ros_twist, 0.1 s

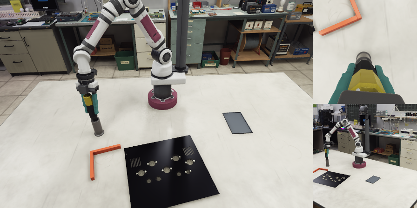R 241 -322 144, 19 -4 -98, -22 -98 0, 33. Camera 883 -28 675, -78 -1 -62, 2 100 -3

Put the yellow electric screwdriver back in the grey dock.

twist: {linear: {x: -0.001, y: 0.000, z: -0.022}, angular: {x: 0.00, y: 0.00, z: 0.00}}
gripper: {position: 0.000}
